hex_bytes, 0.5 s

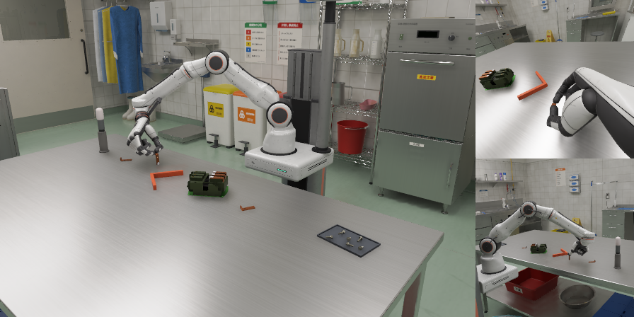R -356 547 1642, 57 74 -35, -51 -1 -86, 0, tips 25 52 155, 26 81 157, 9 64 89, -14 61 79, -31 59 72. Base. Camera 598, 0 33 95, 100 1 0

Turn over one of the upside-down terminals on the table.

7AC80A7EB7B98D785EFFF800800800800800800800800800800800800800800800800800800
